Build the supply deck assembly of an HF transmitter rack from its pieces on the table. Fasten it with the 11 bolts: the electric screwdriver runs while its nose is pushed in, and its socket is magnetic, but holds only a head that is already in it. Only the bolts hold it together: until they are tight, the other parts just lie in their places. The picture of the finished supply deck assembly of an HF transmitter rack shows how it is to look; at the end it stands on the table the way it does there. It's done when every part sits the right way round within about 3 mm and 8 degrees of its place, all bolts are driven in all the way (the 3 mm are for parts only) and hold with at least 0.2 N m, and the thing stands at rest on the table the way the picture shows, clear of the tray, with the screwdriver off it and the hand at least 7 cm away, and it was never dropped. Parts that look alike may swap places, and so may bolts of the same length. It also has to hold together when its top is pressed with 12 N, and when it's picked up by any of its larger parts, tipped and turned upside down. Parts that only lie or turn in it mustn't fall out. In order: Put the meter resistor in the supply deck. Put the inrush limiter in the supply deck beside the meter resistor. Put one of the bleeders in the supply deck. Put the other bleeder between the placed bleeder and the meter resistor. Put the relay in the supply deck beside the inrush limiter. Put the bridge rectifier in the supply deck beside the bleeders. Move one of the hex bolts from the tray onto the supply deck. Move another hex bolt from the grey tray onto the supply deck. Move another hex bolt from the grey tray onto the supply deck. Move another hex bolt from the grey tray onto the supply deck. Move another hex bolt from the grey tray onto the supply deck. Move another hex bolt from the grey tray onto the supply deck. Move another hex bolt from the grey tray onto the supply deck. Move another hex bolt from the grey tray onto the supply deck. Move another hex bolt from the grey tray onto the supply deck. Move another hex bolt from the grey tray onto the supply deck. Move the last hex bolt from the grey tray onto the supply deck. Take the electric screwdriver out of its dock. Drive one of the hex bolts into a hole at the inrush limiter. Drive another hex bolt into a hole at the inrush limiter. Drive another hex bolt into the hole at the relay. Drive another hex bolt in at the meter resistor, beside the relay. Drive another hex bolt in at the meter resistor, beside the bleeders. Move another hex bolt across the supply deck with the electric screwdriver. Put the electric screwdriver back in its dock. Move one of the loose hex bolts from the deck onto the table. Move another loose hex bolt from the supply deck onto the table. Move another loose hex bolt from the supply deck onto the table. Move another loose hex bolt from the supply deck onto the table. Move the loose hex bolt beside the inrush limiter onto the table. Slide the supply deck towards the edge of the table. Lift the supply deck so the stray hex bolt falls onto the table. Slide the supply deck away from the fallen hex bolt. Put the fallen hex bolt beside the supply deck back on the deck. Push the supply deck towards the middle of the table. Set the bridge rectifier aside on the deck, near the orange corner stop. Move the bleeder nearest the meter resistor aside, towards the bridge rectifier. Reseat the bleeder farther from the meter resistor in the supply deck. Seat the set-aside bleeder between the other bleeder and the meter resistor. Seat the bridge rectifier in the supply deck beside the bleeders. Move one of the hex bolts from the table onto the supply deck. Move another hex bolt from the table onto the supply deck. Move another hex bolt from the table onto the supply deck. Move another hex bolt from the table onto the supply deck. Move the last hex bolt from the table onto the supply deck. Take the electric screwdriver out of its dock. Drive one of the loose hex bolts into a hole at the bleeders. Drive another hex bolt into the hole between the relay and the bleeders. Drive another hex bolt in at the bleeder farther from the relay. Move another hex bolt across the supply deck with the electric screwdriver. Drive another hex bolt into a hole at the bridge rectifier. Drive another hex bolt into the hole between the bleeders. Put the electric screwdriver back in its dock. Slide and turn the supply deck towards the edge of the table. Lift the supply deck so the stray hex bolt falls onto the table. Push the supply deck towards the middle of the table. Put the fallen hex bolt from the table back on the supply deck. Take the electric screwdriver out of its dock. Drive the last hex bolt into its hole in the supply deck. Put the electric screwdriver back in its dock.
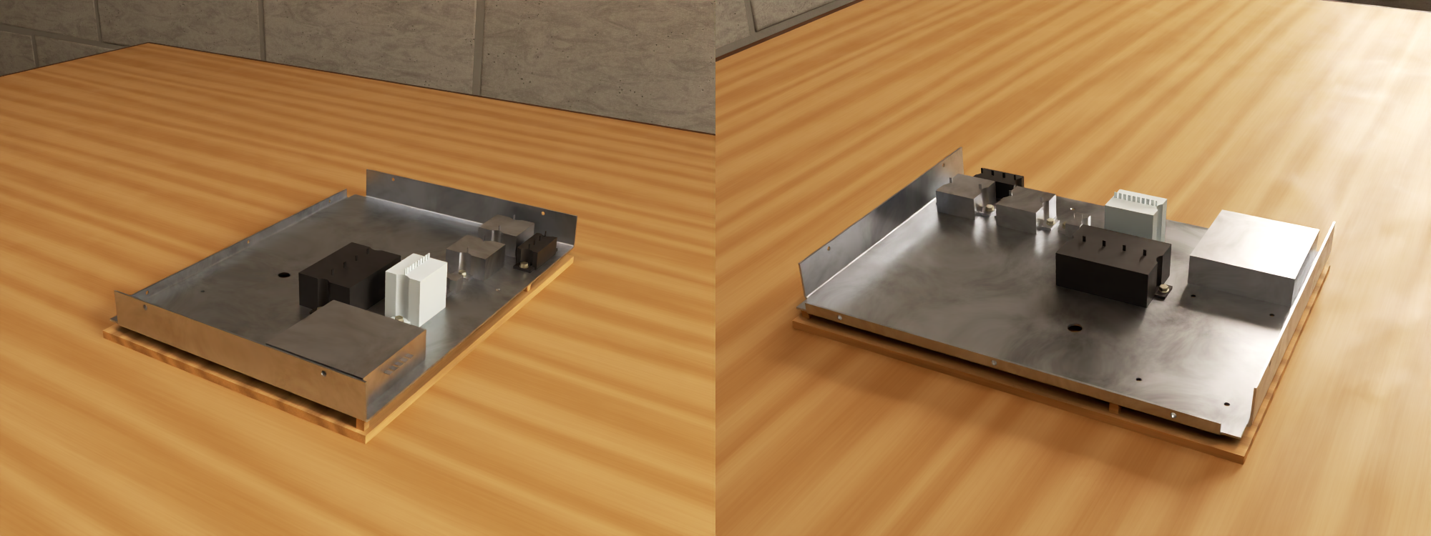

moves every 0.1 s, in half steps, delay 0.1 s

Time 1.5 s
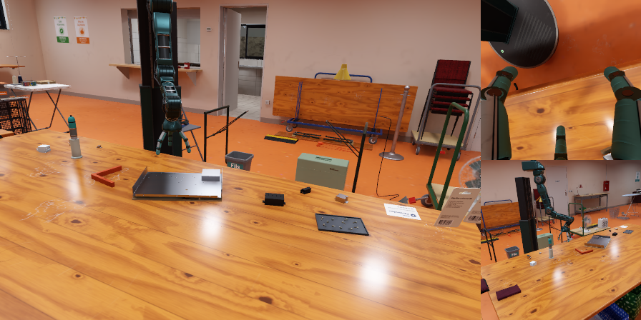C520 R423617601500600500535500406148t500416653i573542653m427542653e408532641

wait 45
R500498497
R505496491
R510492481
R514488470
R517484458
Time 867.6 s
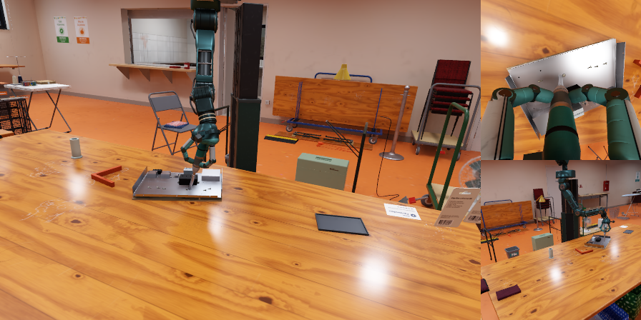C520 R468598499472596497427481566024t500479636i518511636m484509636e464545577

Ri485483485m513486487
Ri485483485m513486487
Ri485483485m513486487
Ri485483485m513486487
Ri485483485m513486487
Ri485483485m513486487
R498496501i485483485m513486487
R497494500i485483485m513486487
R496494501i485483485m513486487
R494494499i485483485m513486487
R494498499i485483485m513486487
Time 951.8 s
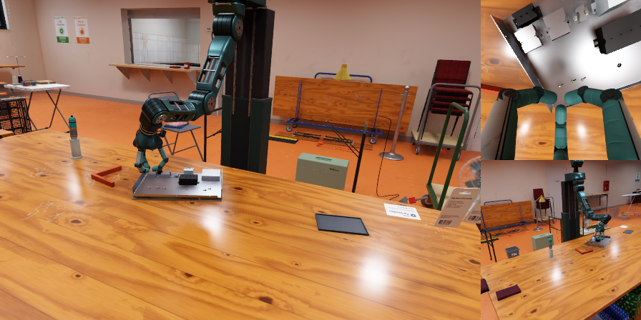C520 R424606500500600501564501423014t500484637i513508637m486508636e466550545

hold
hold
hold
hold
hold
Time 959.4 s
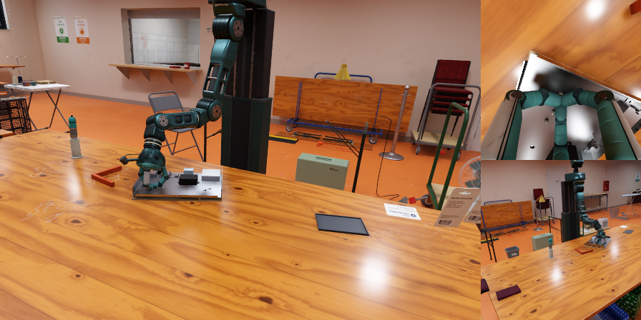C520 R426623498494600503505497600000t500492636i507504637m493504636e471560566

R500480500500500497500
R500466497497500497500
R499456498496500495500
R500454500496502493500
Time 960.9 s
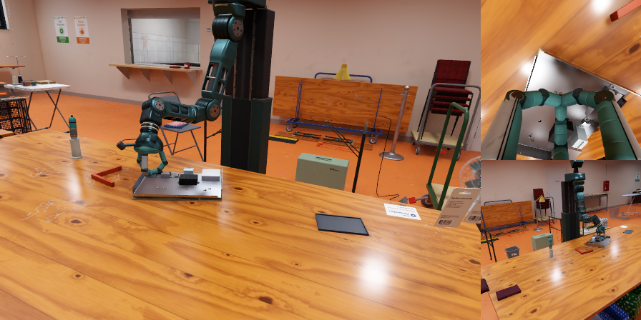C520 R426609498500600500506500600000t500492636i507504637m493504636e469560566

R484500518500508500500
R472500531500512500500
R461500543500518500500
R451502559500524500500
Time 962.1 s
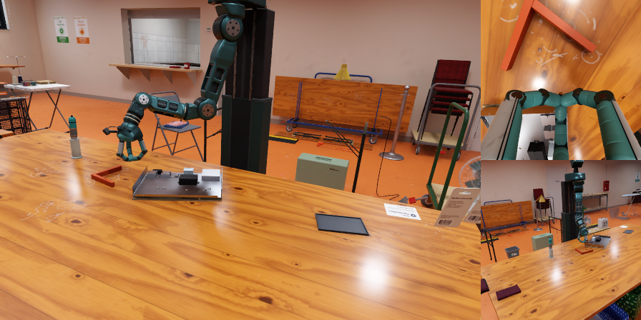C520 R395610535500600500553500585000t500492636i507504637m493504636e465561576

R429504580500530500500
R430504579500530500500
R432500578501530502500
R436498576503530500500
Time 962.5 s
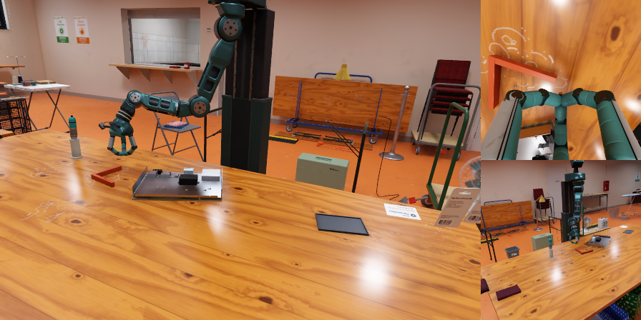C520 R381610552500600499570501571000t500492636i507504637m493504636e458559579

R435496575501530502500
R438502572501530502500
R441512567501528502500
R451522557501522502500
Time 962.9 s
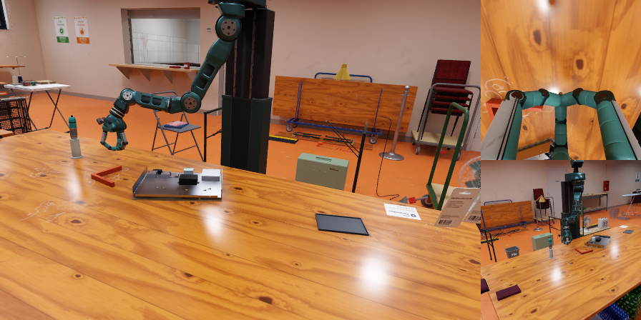C520 R368611568500600500584500554000t500492636i507504637m493504636e449556583

R459530545501516502500
R473538527501512502500
R486542514
R495542507
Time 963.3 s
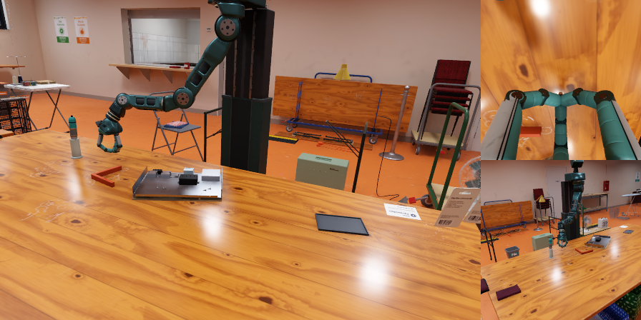C520 R360618576500600500590500544000t500492636i507504637m493504636e442551585

R498536501
R500526500
R503514500500500500500
R503506500
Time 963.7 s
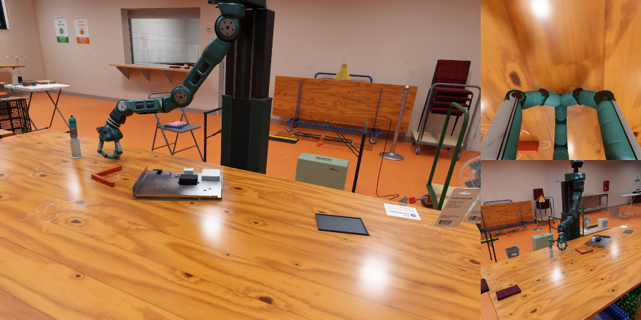C520 R360624576500600501590500544000t500492636i507504637m493504636e439550586

hold
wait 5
R500500500
R500504500
R500506500
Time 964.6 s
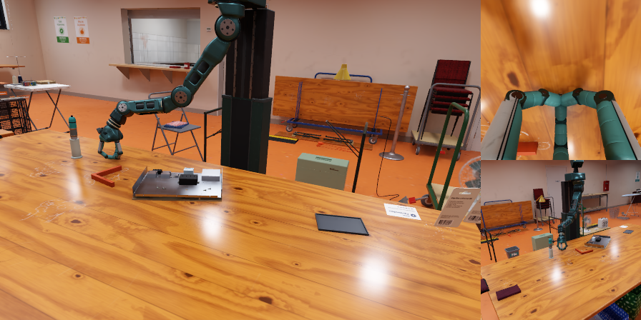C520 R360625576500600500590500544000t500492636i507504637m493504636e439550586

R501508502
R501508502
R500506500t500503498i497497498m503499498
Rt500501499i499499499m501499499
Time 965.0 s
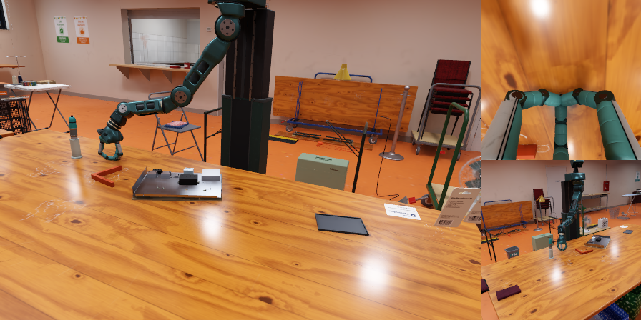C520 R360626577500600500590500544000t500492636i507504637m493504636e439550586

Rt500499500i501500500m499500500
Rt500498500i501501500m499501500
Rt500498500i502501500m498501500
Rt500497500i503502500m498501500
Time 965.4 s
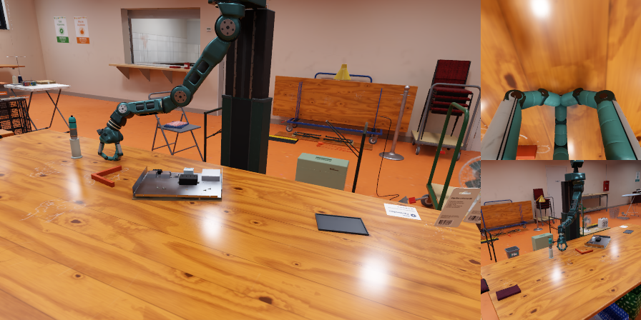C520 R360627576500600500590500544001t500491636i507504636m492505636e439550586

Rt500494500i507504500m495503500
Rt500493501i508504501
Rt500494501i507504501
Rt500495501
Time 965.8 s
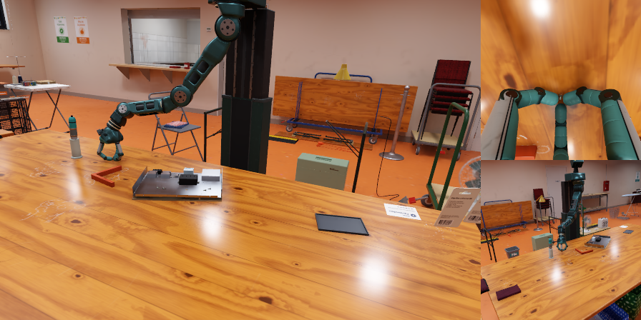C520 R360627576500600500590500544012t500485636i512507636m488507636e439550586

hold
hold
Rt500502499i499499499m502499499
Rt500505498i495497497m504498497
Rt500506497i493496496m506497496
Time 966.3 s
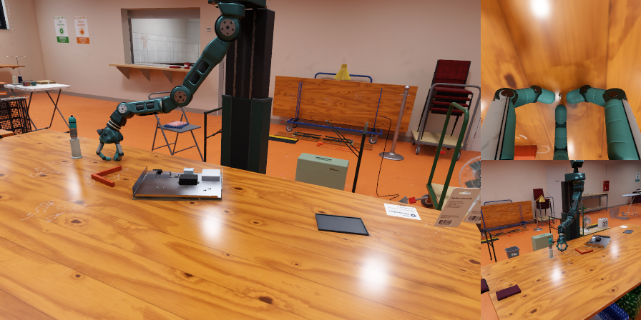C520 R360627576500600500590500544018t500482636i516509636m487508636e439550586

hold
Rt500498502i502501503m496502503
Rt500497503
hold
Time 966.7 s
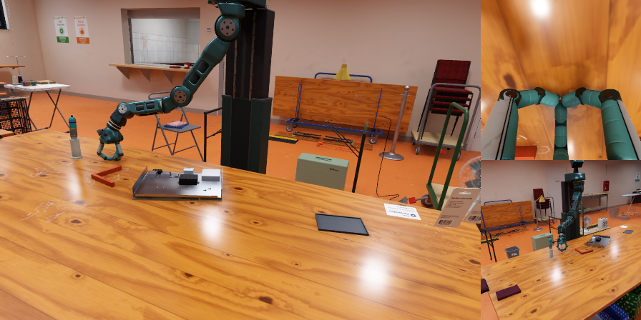C520 R360627576500600500590500544007t500487634i510506633m491505633e439550586

hold
hold
hold
Rt500499501i501501501
hold
Ri502501501
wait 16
Rt500499501
hold
hold
hold
hold
R500500500
R498496501
R498486501
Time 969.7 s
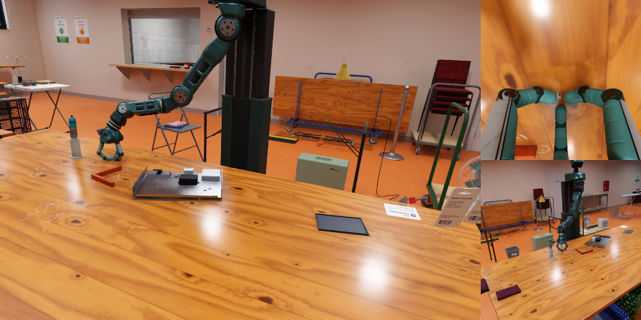C520 R360627576500600500590500544015t500484637i514508637m486508636e439550586

R500474500i499500500
R502460499t500501499
R503446500
R507440499
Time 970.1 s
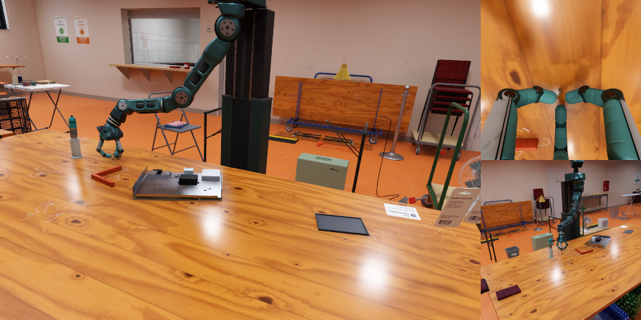C520 R360622577500600500590500544016t500484637i514508637m486508636e441551586

R515442490500496500500
R525452474500490500500
R539468457499484498500
R553482445499480498500
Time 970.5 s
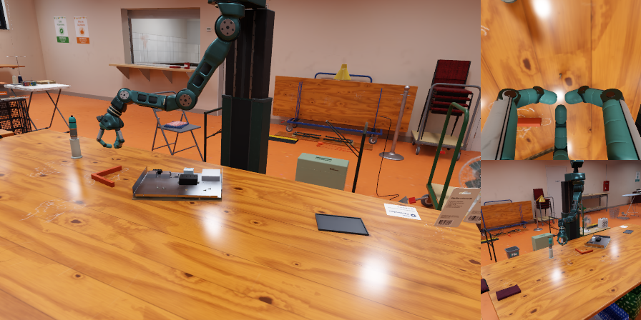C520 R363610574499600500588501547015t500484636i514508637m486508636e445553585

R564494436502476499500
R572500433502474499500
R576502432499472498500
R577502430499472498500
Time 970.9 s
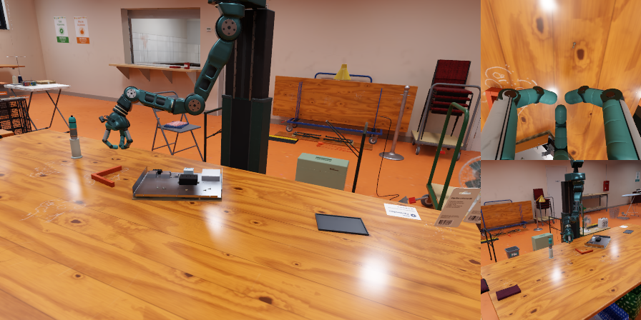C520 R376607561499600501579500561015t500484636i514508637m486508636e455558582

R576500426499472498500
R577500423500472500500
R575502422500472500500
R577504423499472498500
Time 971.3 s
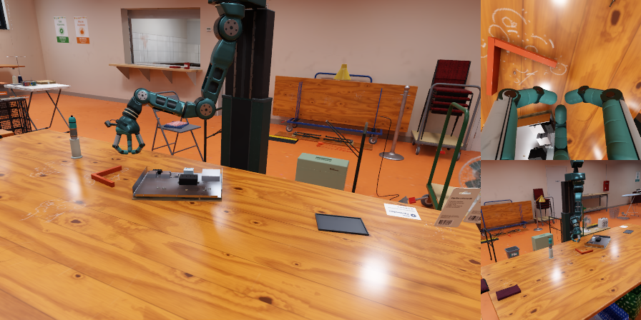C520 R392607546499600500565500576015t500484636i514508637m486508636e466562580

R577502423499472498500
R578500425499472498500
R576502426499472498500
R575506425499472498500
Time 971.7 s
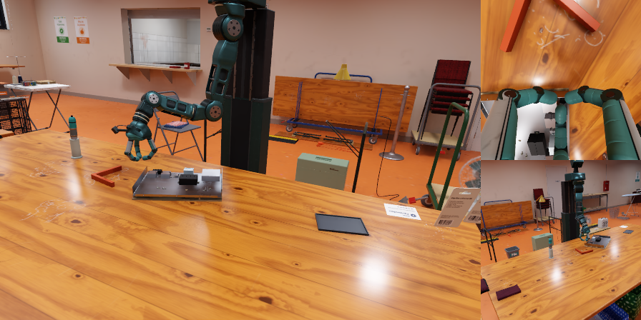C520 R408608530499600501548500588015t500484636i514508637m486508636e473563578

R574508423499472498500
R575506425499472498500
R576502426499472498500
R572500433499474498500
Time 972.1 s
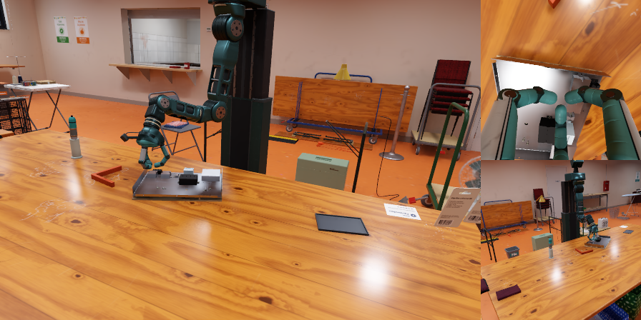C520 R424609514499600500529500596015t500484636i514508637m486508636e476563576

R562500440499478498500
R550502453499482498500
R532504466499488498500
R517502480
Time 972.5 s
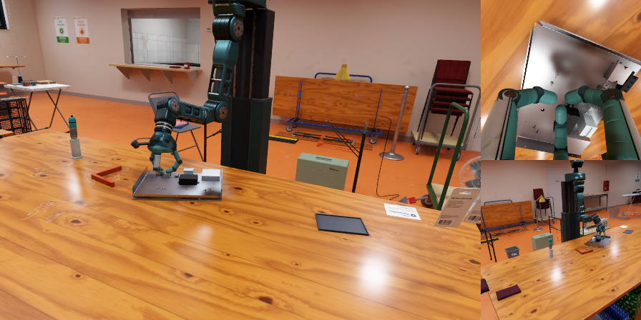C520 R437609501499600500512500599015t500484636i514508637m486508636e477563572

R506500492500498500500
hold
hold
hold
